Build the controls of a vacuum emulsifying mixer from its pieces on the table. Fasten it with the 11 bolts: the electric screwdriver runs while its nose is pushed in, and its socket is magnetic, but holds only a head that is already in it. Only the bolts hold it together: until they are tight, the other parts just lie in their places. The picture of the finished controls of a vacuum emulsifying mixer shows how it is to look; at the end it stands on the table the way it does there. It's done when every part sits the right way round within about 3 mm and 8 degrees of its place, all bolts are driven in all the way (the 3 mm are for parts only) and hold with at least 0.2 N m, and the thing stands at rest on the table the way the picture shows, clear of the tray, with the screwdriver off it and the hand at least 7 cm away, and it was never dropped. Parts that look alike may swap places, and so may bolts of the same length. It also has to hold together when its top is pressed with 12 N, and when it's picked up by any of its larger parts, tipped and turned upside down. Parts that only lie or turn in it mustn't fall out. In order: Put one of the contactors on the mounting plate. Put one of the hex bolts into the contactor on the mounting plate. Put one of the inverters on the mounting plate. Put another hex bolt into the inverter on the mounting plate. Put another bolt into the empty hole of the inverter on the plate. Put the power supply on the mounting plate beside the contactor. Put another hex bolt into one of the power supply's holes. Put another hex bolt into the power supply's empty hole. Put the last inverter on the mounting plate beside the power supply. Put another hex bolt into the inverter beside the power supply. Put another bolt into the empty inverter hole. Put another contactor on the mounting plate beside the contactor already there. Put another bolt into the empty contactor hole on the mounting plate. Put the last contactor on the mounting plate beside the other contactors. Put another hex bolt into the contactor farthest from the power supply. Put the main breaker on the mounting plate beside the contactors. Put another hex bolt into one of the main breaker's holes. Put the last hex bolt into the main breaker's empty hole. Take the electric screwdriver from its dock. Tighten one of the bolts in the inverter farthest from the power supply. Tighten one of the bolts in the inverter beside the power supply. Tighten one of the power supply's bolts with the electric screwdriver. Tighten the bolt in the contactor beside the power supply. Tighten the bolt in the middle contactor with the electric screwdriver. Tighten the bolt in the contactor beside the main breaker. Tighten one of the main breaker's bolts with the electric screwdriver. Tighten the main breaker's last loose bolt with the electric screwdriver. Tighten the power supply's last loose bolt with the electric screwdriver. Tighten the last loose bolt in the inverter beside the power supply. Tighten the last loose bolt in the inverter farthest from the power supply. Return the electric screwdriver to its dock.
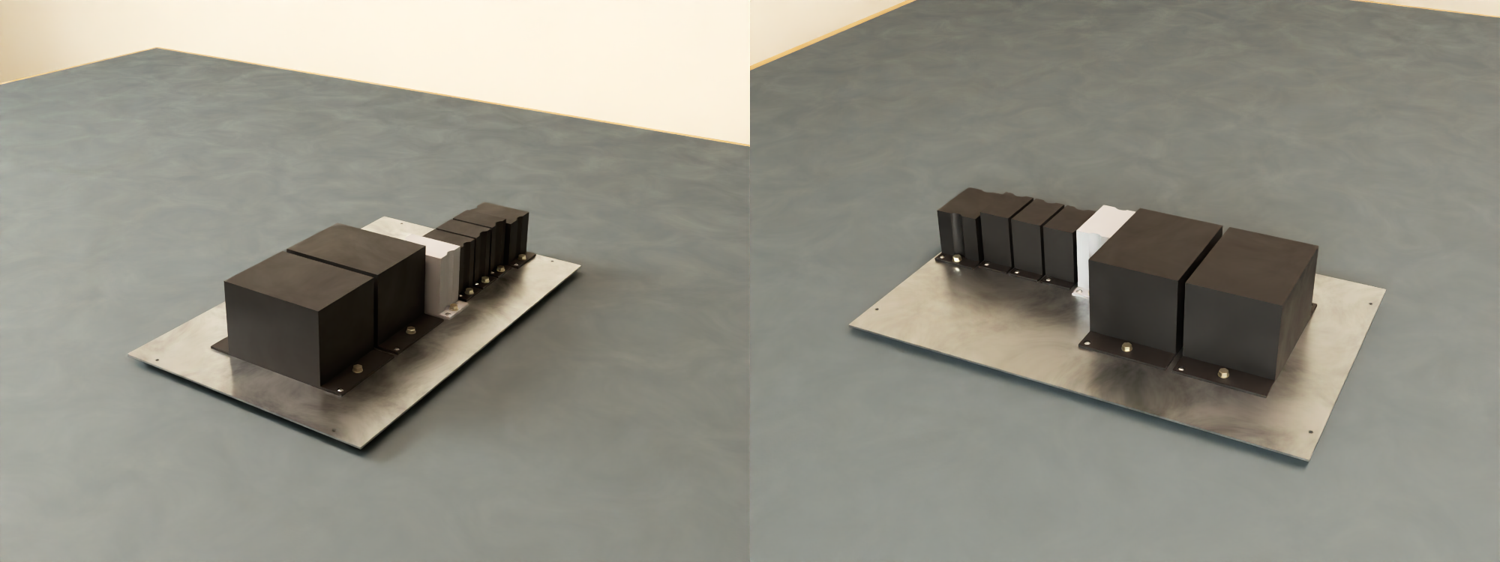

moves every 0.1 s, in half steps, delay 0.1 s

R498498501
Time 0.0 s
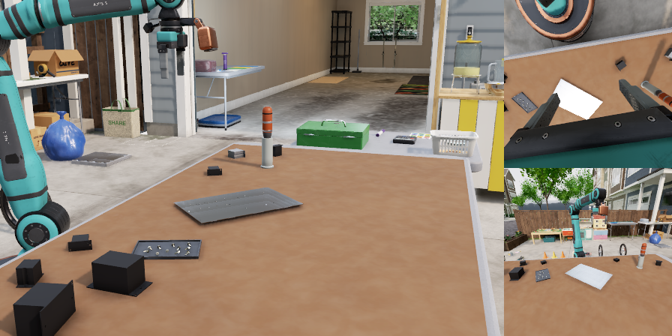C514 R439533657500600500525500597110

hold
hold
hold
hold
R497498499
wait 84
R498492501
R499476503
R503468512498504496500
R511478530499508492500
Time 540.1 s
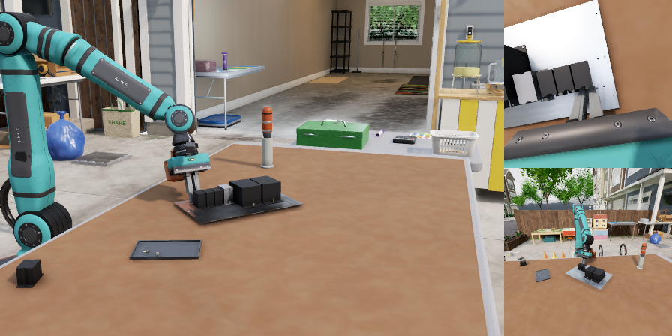C514 R459616607518593468413500451006

hold
hold
R498498501500500500514
R498498501500500500504
hold
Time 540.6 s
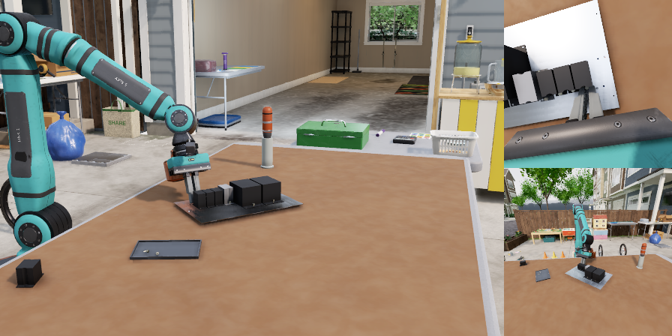C514 R459616607518593468413500451016

hold
hold
hold
hold
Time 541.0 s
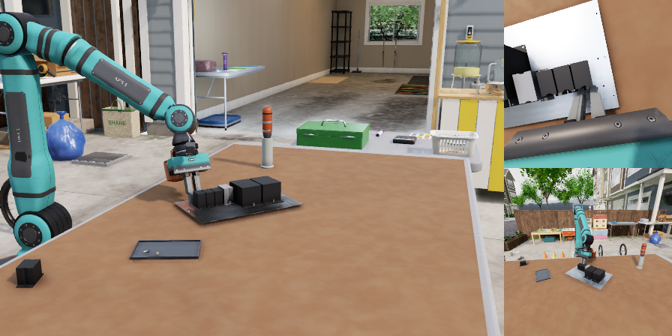C514 R459616607518593468413500451010

hold
hold
hold
hold
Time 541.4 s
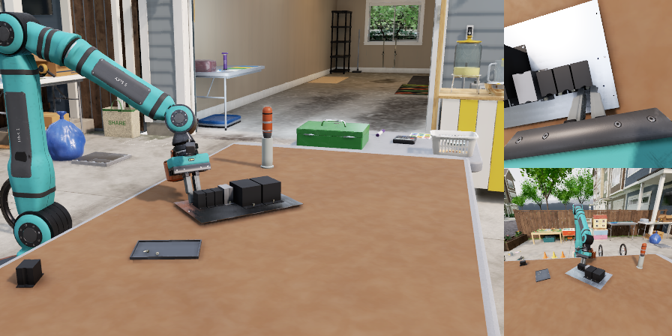C514 R459616607518593468413500451010

hold
hold
hold
hold
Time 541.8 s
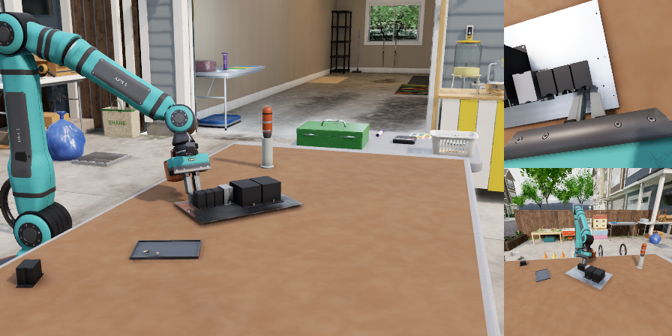C514 R459616607518593468413500451010

hold
hold
hold
hold
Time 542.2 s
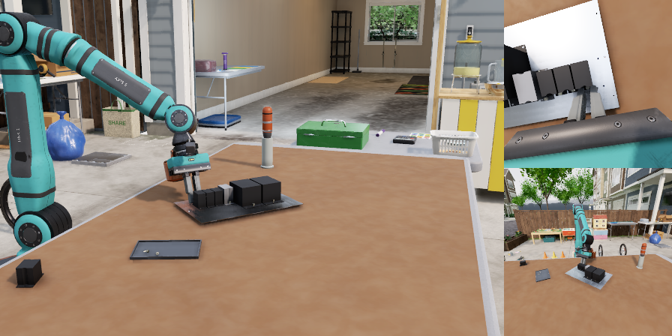C514 R459616607518593468413500451010

hold
hold
hold
hold
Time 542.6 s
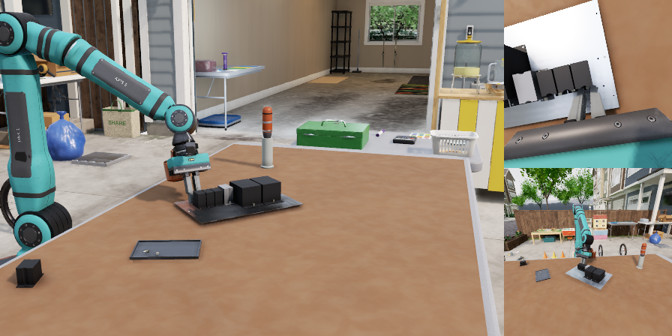C514 R459616607518593468413500451010

hold
hold
hold
hold
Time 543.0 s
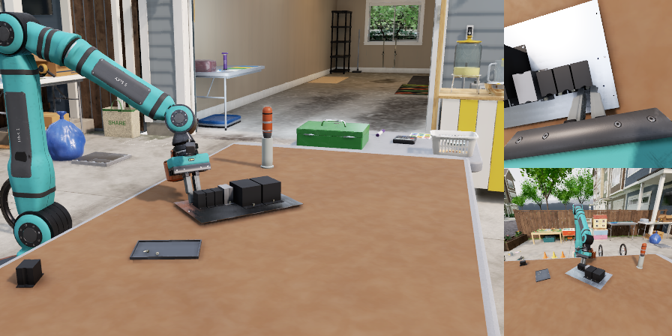C514 R459616607518593468413500451010

hold
hold
hold
hold
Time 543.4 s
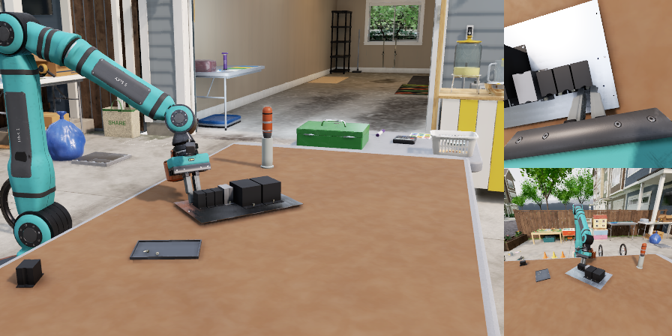C514 R459616607518593468413500451010

hold
hold
hold
hold
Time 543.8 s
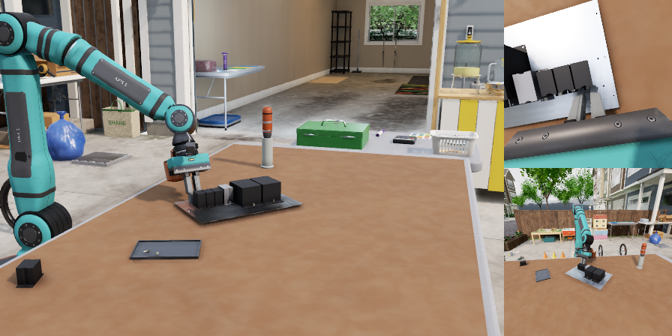C514 R459616607518593468413500451010

hold
hold
hold
hold
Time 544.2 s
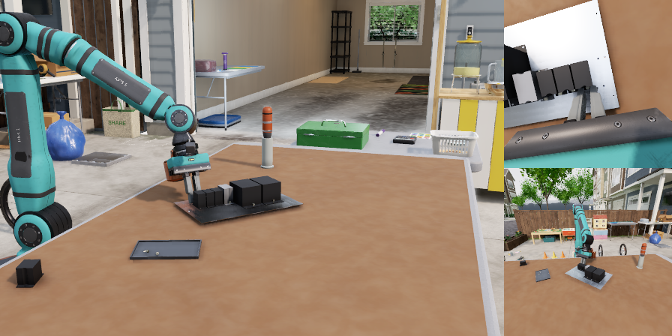C514 R459616607518593468413500451010

hold
hold
hold
hold
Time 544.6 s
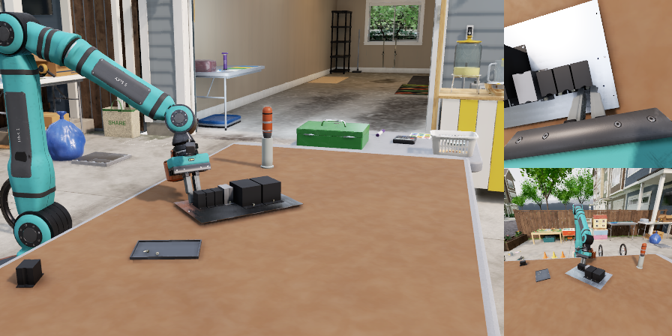C514 R459616607518593468413500451010

hold
hold
hold
hold
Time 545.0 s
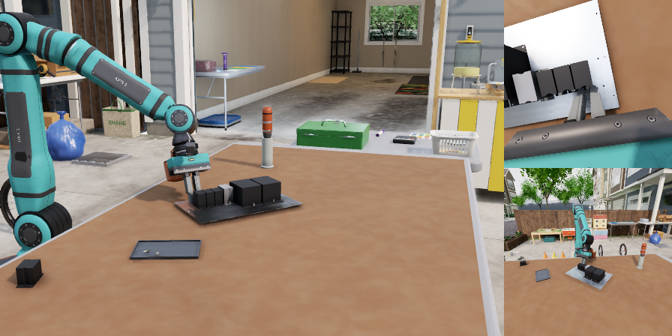C514 R459616607518593468413500451010

hold
hold
hold
hold
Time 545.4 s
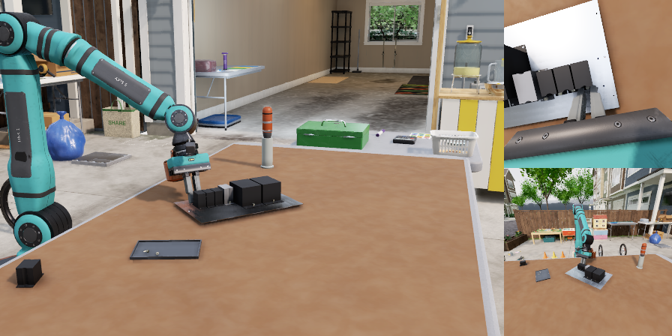C514 R459616607518593468413500451010

hold
hold
hold
hold
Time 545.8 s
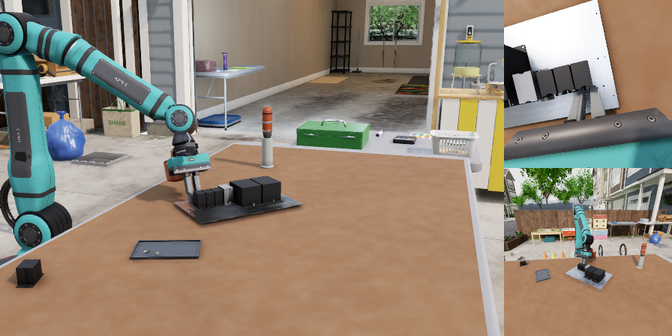C514 R459616607518593468413500451010

hold
hold
hold
hold
hold
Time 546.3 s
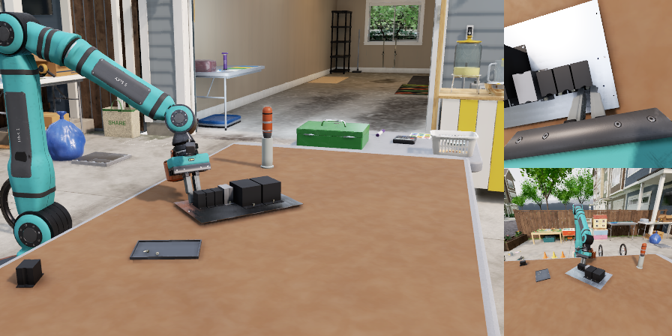C514 R459616607518593468413500451010

hold
hold
hold
hold
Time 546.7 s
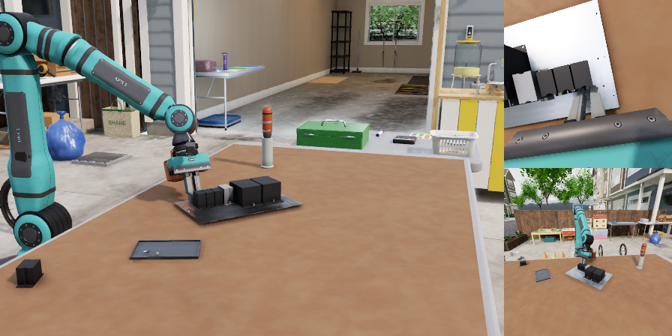C514 R459616607518593468413500451010

hold
hold
hold
hold
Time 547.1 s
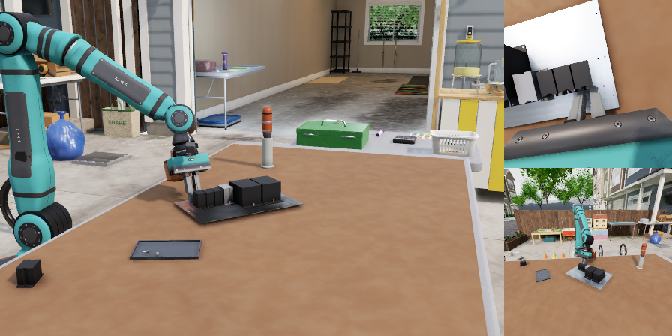C514 R459616607518593468413500451010

hold
hold
hold
hold
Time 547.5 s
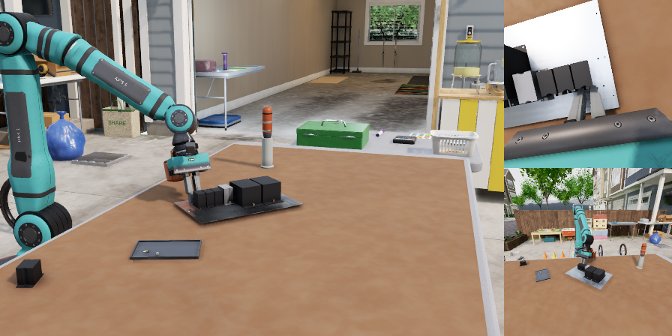C514 R459616607518593468413500451010

hold
hold
hold
hold
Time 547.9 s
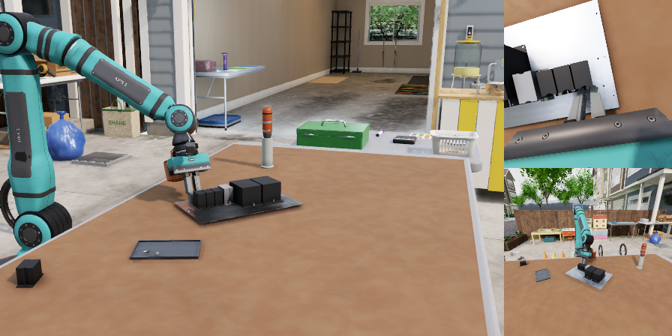C514 R459616607518593468413500451010

hold
hold
hold
hold
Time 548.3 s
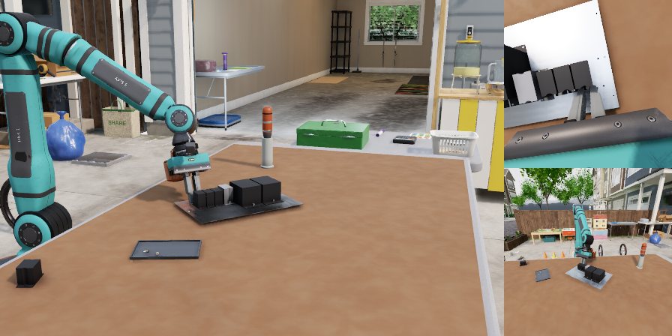C514 R459616607518593468413500451010

hold
hold
hold
hold
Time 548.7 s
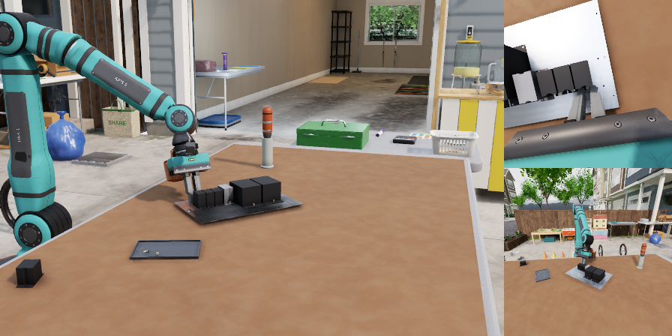C514 R459616607518593468413500451010

hold
hold
hold
R499490503
